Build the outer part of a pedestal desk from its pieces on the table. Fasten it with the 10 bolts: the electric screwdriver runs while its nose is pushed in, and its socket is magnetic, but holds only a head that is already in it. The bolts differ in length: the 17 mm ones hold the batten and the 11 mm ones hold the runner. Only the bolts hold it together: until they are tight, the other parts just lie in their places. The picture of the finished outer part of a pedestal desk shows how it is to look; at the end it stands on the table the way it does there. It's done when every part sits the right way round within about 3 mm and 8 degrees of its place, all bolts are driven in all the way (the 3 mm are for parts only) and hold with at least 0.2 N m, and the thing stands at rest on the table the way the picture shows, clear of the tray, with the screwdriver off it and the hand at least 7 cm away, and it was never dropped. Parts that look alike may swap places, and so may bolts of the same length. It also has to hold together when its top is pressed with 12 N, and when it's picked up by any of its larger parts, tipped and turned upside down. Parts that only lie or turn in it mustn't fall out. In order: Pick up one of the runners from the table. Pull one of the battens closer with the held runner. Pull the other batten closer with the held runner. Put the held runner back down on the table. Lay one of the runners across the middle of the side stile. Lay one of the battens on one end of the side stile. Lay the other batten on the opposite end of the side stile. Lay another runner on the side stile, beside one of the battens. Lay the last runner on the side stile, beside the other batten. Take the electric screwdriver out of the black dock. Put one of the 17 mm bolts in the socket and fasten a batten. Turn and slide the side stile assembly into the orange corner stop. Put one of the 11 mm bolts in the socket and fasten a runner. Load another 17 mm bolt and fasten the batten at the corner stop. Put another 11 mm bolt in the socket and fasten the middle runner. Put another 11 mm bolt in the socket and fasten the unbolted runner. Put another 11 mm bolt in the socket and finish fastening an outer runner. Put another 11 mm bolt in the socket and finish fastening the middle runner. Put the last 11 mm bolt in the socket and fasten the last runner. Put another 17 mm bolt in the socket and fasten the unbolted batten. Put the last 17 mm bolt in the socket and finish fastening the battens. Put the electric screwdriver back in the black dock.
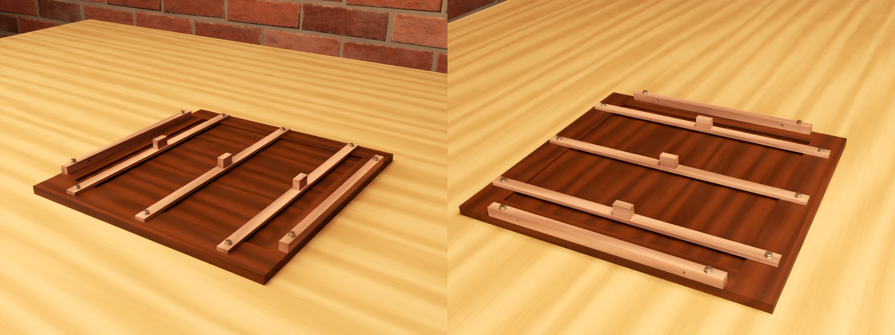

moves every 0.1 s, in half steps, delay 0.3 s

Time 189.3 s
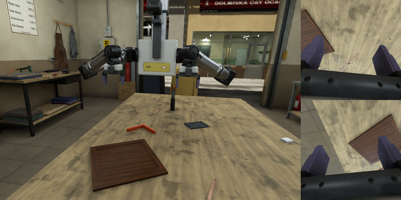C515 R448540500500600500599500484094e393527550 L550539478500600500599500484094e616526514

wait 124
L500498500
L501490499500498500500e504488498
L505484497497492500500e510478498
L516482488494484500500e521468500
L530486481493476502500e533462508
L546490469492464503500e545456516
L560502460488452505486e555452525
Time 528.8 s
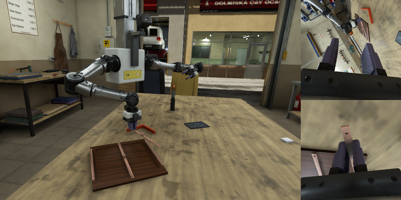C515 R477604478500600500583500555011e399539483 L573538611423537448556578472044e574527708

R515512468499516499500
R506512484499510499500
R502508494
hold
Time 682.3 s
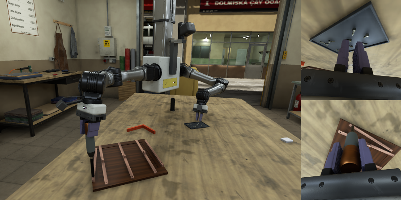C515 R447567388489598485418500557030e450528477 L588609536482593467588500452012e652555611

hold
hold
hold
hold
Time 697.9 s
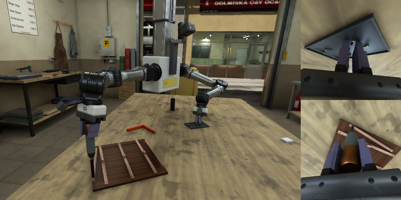C515 R447568388489598485418499557030e450528477 L588614536483593466589500454010e651559612

L508466515
L505476510
L502488504
L500496503
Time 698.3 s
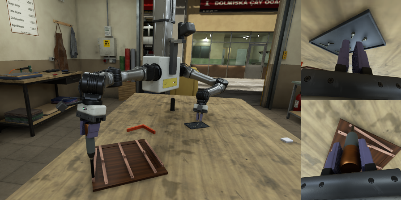C515 R447568388489598485418500557030e450528477 L589607539483592466589499454010e653555614

hold
hold
hold
hold
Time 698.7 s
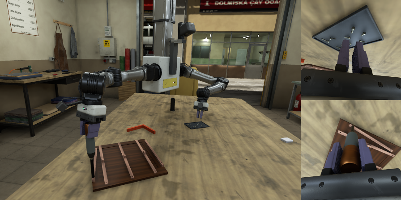C515 R447568388489598485418500557030e450528477 L590605539483592466589500454010e654554614

hold
R500504500
R499500501
R499498501
R499496501
R500498500
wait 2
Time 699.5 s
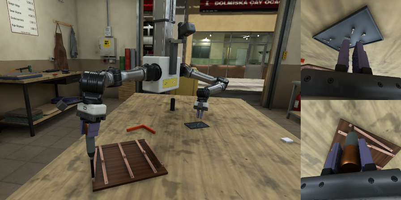C515 R447567388489598484418500557030e450528477 L590605540483593466589500454010e654554614

hold
hold
hold
hold
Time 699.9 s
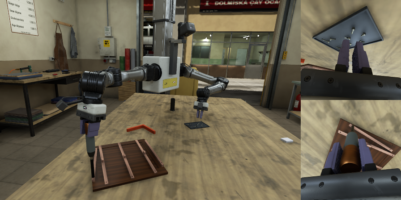C515 R447567388489598484418500557030e450528477 L590605540483593466589500454010e654554614

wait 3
R500502500500494500500
R500502500500484500500
R500502500500478500500
R500500500500476500500
R501502499500474500500
R501502499500474500500
R501502499500476500500
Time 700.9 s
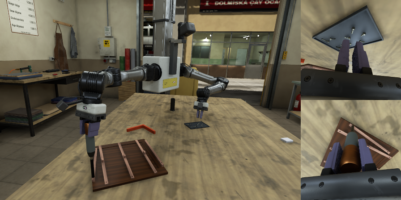C515 R447567388491598483412500547030e449528478 L590605540483593466589500454010e654554614

R501502501499476501500
R501500501499478501500
R500502500500478500500
R499502499500482500500
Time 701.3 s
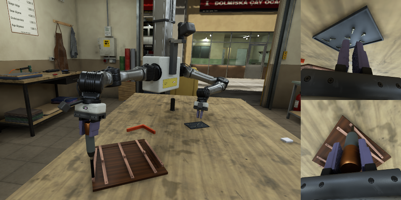C515 R447567388494598482405500531030e448528478 L590605540483593466589500454010e654554614

R500500500500488500500
R500502500500494500500
hold
hold
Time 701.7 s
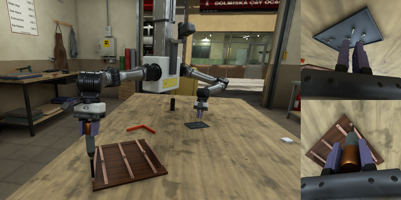C515 R447567388497598481402500517030e448528478 L590605540483592466589500454010e654554614

hold
hold
hold
hold
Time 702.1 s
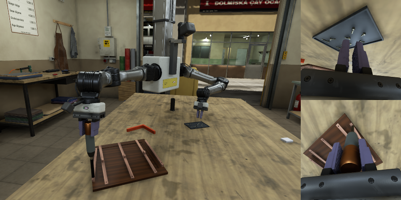C515 R447567388497598481401500516030e448528478 L590605540483593466589500454010e654554614

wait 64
R503500500499500501500
R506500500499500504500
R521500497501500514500
R539498492504500525500
R553502491505498534500
R556506491505498537500 L501500499
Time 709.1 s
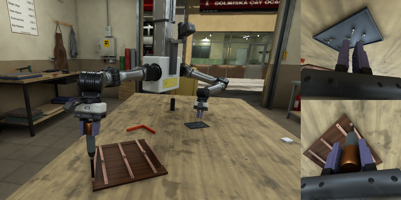C515 R449567388493598481401496516030e448528478 L590605540483593466589500454010e654554614

R553512491506500535500
R552514490506500535500
R552518493506500535500
R551522494504500535500
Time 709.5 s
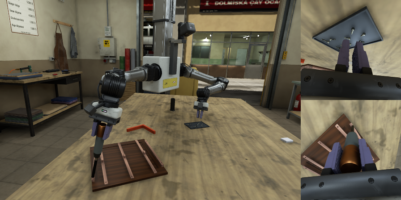C515 R460569386469594485405471514030e458529473 L590605540483593466589500454010e654554614

R537512495503500527500
R517492499
R503482500
hold
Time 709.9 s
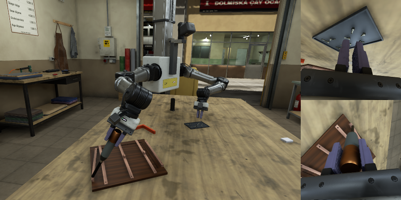C515 R470572385447584488415449513030e471532469 L590605540483593466589499454010e654554614

hold
hold
hold
R499498499
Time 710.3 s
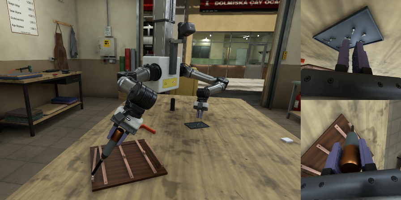C515 R470570385447584488415449513030e471531469 L590605540483593466589500454010e654554614

hold
R497496500499504499500
R494494500496510496500
R487488499491518492500
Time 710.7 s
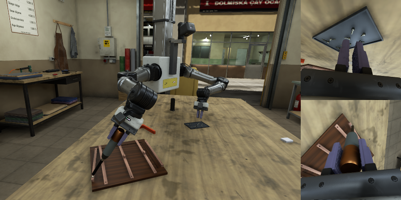C515 R470570385447584488415449513030e471531469 L590605540483593466589500454010e654554614

R482484500488524489500
R476482500485530487500
R470482500484534485500
R467484501482538484500
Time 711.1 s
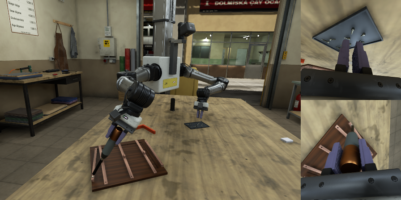C515 R468569385451586490415454526030e470530469 L590605540483593466589500454010e654554614

R469484502482538484500
R470486503484538485500
R471488506486538485500
R471492506488538484500
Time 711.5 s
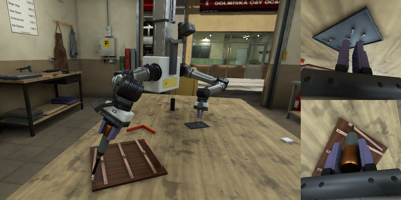C515 R461566385458590490421469552030e466529470 L590605540483593466589500454010e654554614

R473494506488538484500
R473496506489538485500
R472498507489538485500
R474498509491540486500
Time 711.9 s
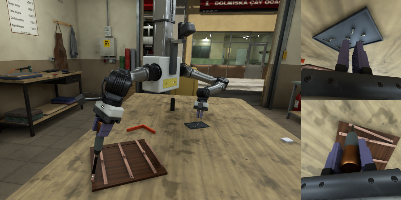C515 R455564386466594492435483574030e463528471 L590605540483593466589500454010e654554614

R475500507491540486500
R478500507492538488500
R479502506492534488500
R485502505495524490500
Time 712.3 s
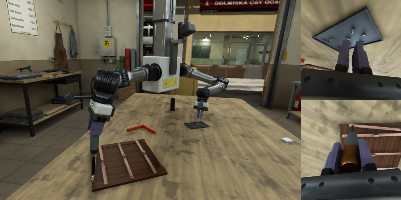C515 R450564388474596494458495591030e460528472 L590605540483593466589500454010e654554614

R489502504498516493500
R496498502498508496500
hold
hold
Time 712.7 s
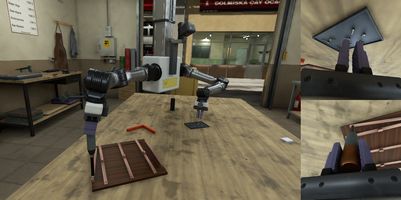C515 R447565389480598494476501597030e457528473 L590605540483593466589500454010e654554614

hold
hold
hold
hold
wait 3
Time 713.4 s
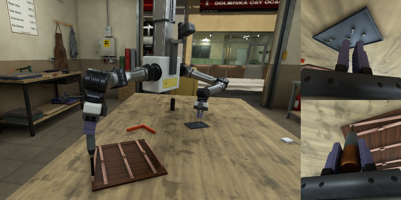C515 R447565390481598494477501597030e457528474 L590605540483593466589500454010e654554614

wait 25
R499500501
R496500502
R496500502
R497500500
R497500500
R497500500
R500502500
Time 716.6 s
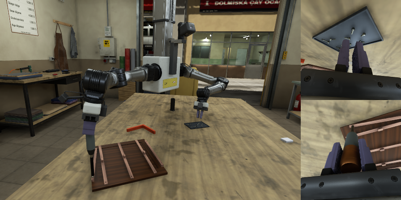C515 R446565390481598494477501597030e456528474 L590605540483593466589500454010e654554614

R501502499
R501504499
hold
R500504500
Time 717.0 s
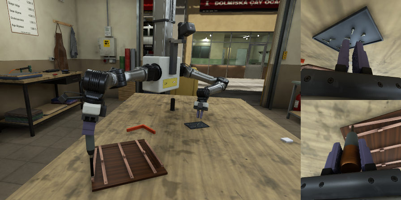C515 R446566390481598494477501597030e456529474 L590605540483593466589500454010e654554614

R500504500
R500498500
hold
hold
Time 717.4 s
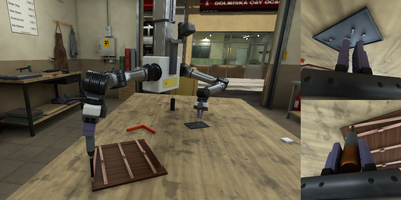C515 R446567390481598494477501597030e456529474 L590605540483593466589500454010e654554614

hold
hold
hold
hold
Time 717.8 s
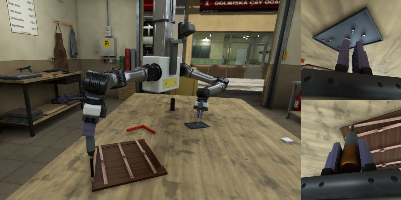C515 R446566390481598494477501597030e456529474 L590605540483593466589500454010e654554614

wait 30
R500500500500504500500
R499502499500508500500
R500504500500512500500
R501504501500512500500
R501504501500504500500
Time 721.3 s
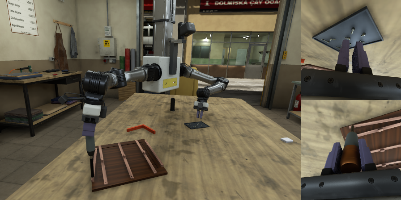C515 R446566390481598494479501598030e456529474 L590605540483593466589500454010e654554614

R500504500500490500500
R499502499500478500500
R499500499500472500500
R501500499500468500500
